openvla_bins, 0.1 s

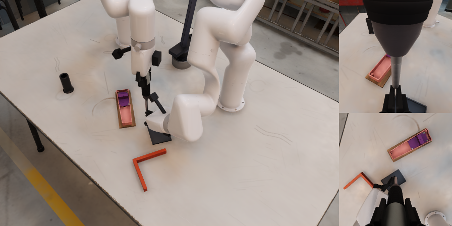R -86 -120 1070, -3 65 76, 29 -72 63, 30. L -71 10 1190, -54 -17 82, 78 -47 41, 2. Camera 1001, 1 -65 -76

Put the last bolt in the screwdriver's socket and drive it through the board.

128 128 128 128 127 127 0 128 128 128 128 128 128 2
